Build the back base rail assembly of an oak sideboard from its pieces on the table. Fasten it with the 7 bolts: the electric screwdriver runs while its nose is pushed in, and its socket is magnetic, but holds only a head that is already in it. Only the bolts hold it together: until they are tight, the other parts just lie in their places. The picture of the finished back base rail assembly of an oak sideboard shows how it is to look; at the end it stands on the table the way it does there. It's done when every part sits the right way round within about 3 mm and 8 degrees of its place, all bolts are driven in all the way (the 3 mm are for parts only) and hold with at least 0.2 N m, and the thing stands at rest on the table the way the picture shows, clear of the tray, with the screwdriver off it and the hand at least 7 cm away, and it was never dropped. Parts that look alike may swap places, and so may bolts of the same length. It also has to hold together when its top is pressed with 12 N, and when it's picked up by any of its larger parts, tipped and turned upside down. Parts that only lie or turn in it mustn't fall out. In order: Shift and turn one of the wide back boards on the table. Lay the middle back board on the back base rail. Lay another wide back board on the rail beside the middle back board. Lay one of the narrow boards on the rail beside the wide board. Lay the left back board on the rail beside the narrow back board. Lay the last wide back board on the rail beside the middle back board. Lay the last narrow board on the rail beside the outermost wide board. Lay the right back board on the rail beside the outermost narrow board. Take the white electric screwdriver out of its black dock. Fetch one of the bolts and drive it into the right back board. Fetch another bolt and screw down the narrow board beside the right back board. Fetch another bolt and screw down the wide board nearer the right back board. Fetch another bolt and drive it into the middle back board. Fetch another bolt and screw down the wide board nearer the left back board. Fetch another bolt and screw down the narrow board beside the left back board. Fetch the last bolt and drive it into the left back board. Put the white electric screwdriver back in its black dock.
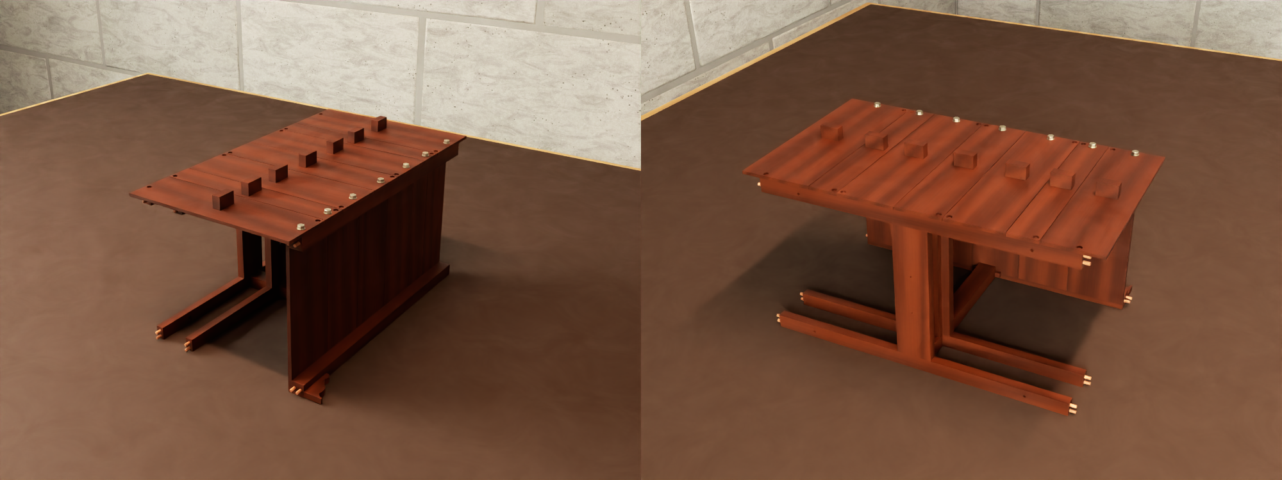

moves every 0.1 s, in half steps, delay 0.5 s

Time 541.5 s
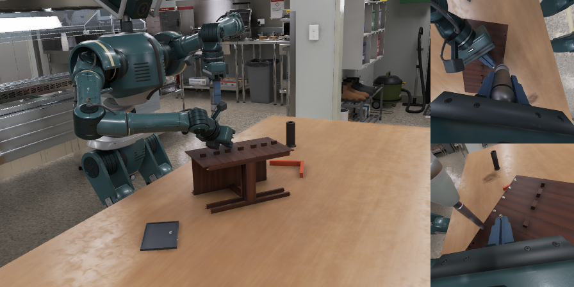C517 R510610597544556571585499448002e413570543 L498574602500600500472500596034e519517674

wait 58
L500504500
L500502500
L500500500
L500498500
L500494500
L497490499
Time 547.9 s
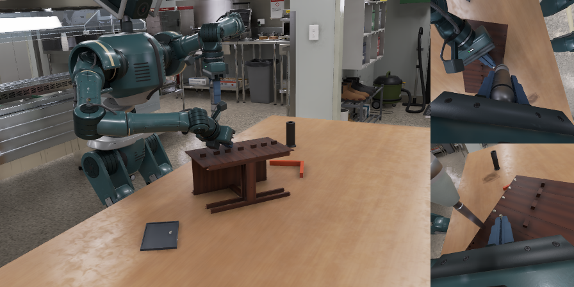C517 R510610597544556571585499448002e413570543 L498574602500600500473500596034e519517674

L497482499
L498476501
L503476501
R500504500 L504472499
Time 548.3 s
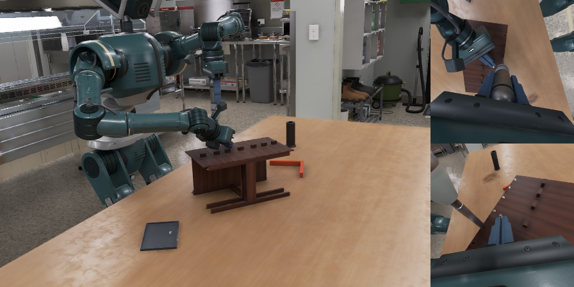C517 R510610597544556571585499448002e413570543 L498573602500600499473501596034e519517675

R499496498 L506452506498500501500
R499486498 L512436511495500503500
R498470501 L528436520487500509500
R498464501 L543452529478500514500
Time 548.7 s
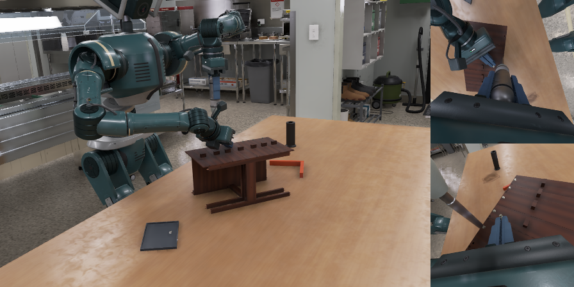C517 R510610597544556571585499448002e413570543 L498570603499600499473501596034e519515675

R502470499 L558474536473500518500
R500482500 L565494541472500516500
R500492500 L562512536472500516500e539542592
L551524526475500517500
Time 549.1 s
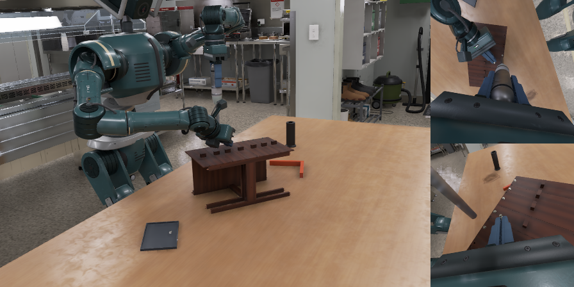C517 R510608596543556571585500448002e413569542 L499561604498600497473502596034e518512677

L531526511484500513500
L512522499492500506500
L498518494
R498500501 L497514495
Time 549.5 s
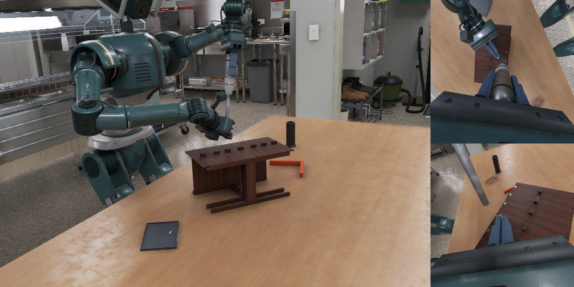C517 R509602596543556571585500448002e412567542 L513555612486596476472519594034e527516695

hold
hold
hold
hold
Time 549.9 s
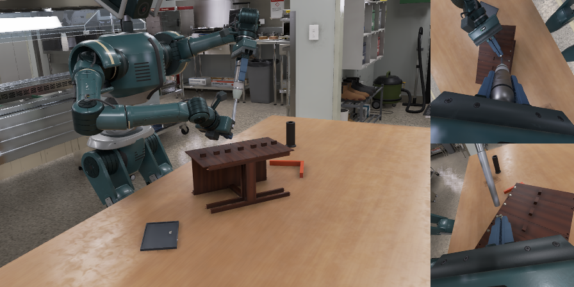C517 R510602596543556571585500448002e412566542 L518560614479592466470527592034e531524706

L500498500
hold
hold
hold
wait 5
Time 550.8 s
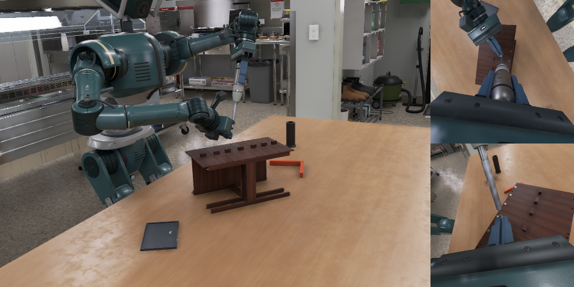C517 R510602597543556571585500448002e412566542 L518562613479592466470527592034e531525706

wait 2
L497498495
L493498490
L492500488
L493502490
R500498500 L496504493
L498504497
L499504498
L500504500501496502500
L500504500508464512500
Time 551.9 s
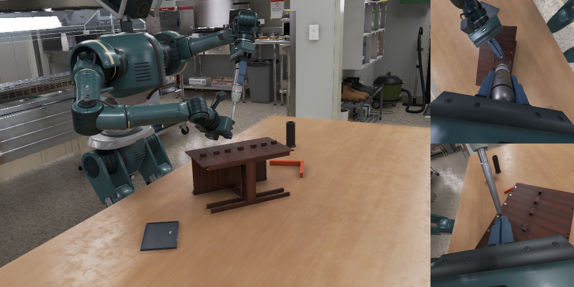C517 R509602596543556571585500448002e412566542 L517562612479592466470527592034e531525704

L500504500517428525500e497484502
L500502500521410532500
L500502500522406533500
L500502500522408533500
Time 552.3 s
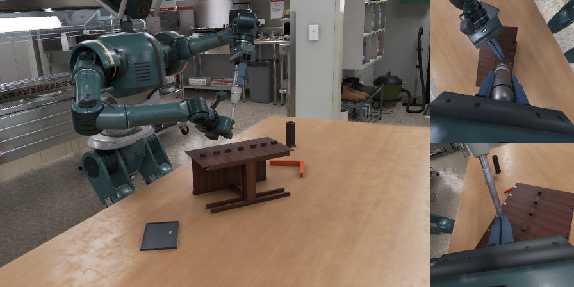C517 R509602596543556571585500448002e412566542 L516563611479592466470527592034e531525703

L501502502521406536500e493478504
L501500502523404535500
L500498500521410532500
L500500500513442520500
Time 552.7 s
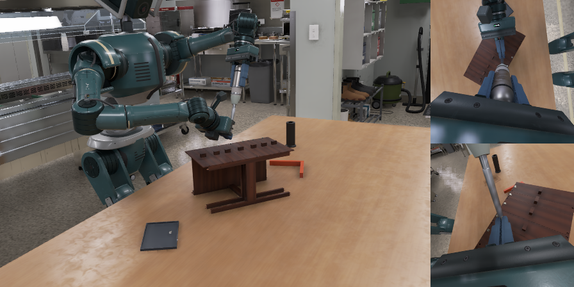C517 R509602596543557570585500448001e412566542 L516563610479592466430511571034e531523703

L500500500504478507500
hold
hold
hold
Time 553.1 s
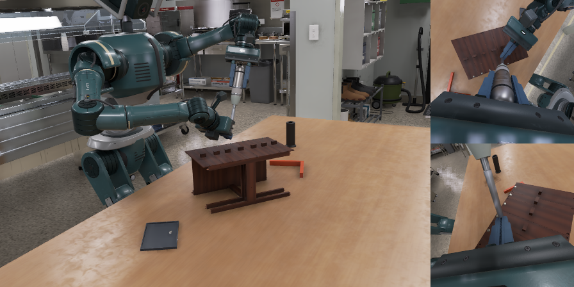C517 R510602597543556571585500448001e412567541 L517563609478591465402480509034e530519704

hold
hold
hold
hold
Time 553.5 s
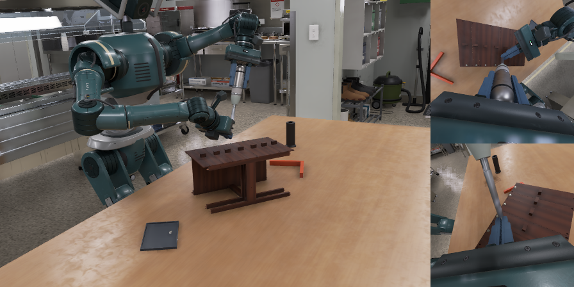C517 R510602596543556570585500448001e412566541 L517563609479591465406471482034e529517705

hold
hold
hold
hold
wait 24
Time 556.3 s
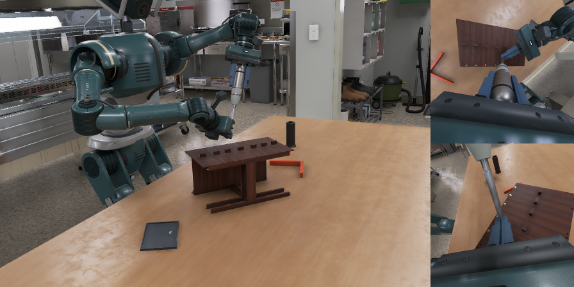C517 R510602596543556571585500448001e412567541 L517563609479591465406471482034e529517704

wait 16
R500500500500500500516
hold
L500498500
hold
R499498498
R494492492
R487480477
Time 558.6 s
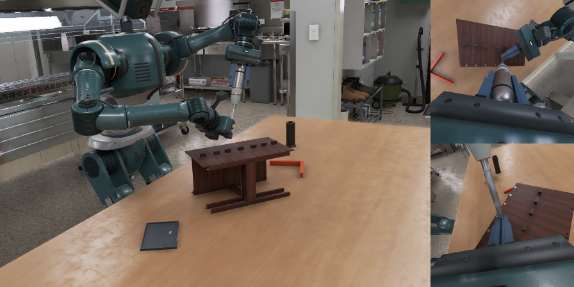C517 R510602596543556571585500448006e412567541 L517563609479591465406472482034e529517704

R478468459501502502500
R467462443501506509500 L497498499502500499500
R453466428502516525500 L489496495505500497500
R444474422504528538495 L477494491510500493500
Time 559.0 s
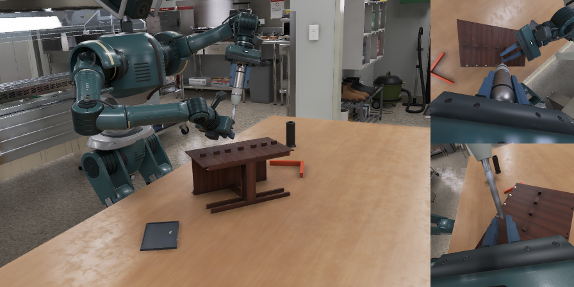C517 R510602596543556571585500448017e412566541 L517563609480591465406472482034e529517704

R445488421505540552500 L458490484517500489500
R452504427507548558500e471460493 L441488476522500486500
R453516425505554562500 L427488469523500485500
R452524427503558558500 L419494467525498483500
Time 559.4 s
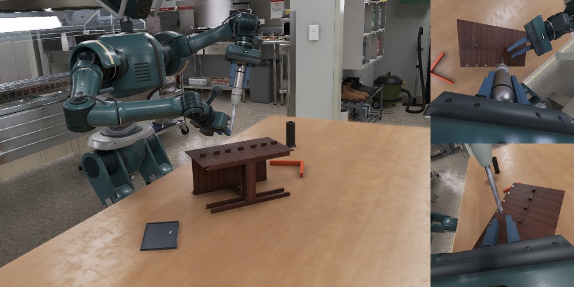C517 R506597590543556570585501447017e407563539 L517563609480591465406472482034e529517704

R451530434500560555500 L421506471525498483500
R451536437499564553500 L431518476522500486500
R454540442497566550500 L460522486515500490500
R455546443495568547500 L482522495507500496500
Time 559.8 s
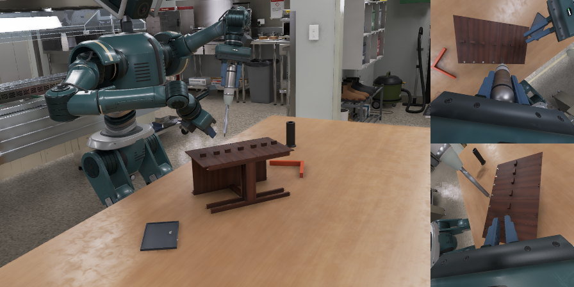C517 R494593571539570560560531426012e398554537 L509562605487596477404482479034e525511694

R455550443494570545500 L494518499
R456554445491572542500 L499512498
R460558450488572537500
R463564455486576533500 L499500498
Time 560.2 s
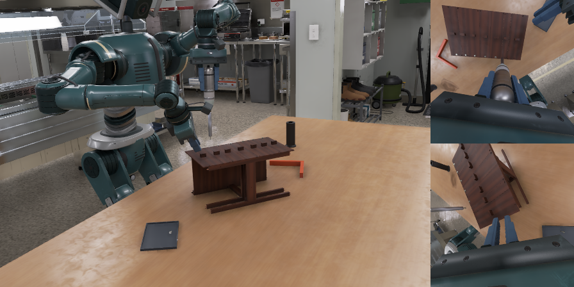C517 R483599556530584545504546411012e393550537 L492564599499600495403497476034e513505675

R467566457484576530500 L500498500502500499500
R470570458483576528500e512506499
R472574458483570521500
R477576465484558515500
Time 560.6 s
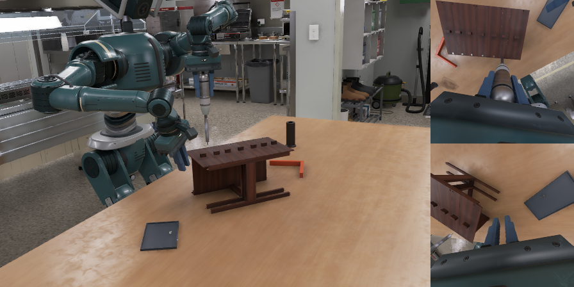C517 R474609545521593530453536420012e390549537 L490568598501600498403500476034e511506672

R482574481488538510500
R494560492493520504500
R499540498
R500522500
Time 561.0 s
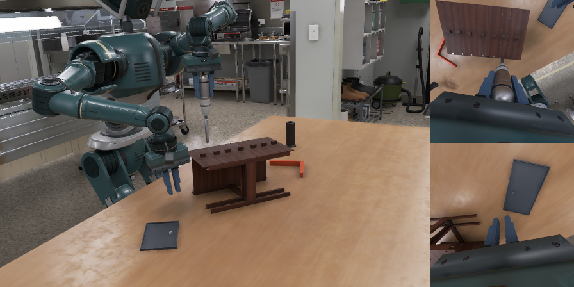C517 R466623535509599511410512457012e390551537 L490568598501600499403501476034e511506671

R500510500
hold
hold
hold
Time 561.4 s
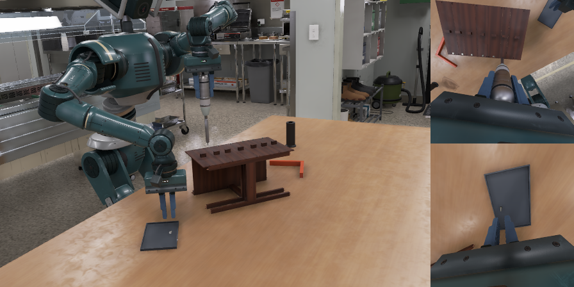C517 R462640529500600499400500493012e394555537 L490568598501600499403501476034e511506671

hold
hold
hold
hold
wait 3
